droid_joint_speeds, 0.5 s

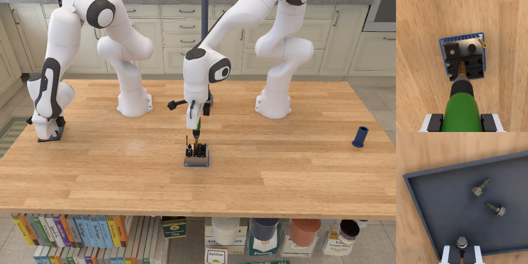R joints -3 28 -38 148 63 19 -189, 299 -679 25, 1 0 -100, -100 1 -1, 3. L joints 13 12 33 129 -10 42 -46, 435 -26 192, 0 0 -100, -99 15 0, 35. Camera 1416 6 894, -79 -2 -61, -2 100 0

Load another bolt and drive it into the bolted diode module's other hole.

[0.07, -0.06, -0.08, 0.04, -0.11, 0.01, 0.08, 1.00, 0.00, 0.00, 0.00, 0.00, 0.00, 0.00, 0.00, 1.00]
